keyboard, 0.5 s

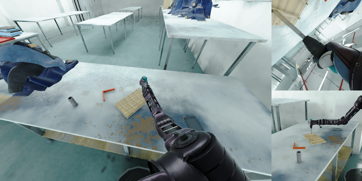R 94 518 659, 51 5 86, -86 7 50, 0, tips 14 38 101, 17 44 103, 4 39 101, -10 39 100, -23 52 92. Base. Head -34 44. Camera 693, 0 70 71, 100 0 0

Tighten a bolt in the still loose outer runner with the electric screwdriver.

> ring 0 2 1
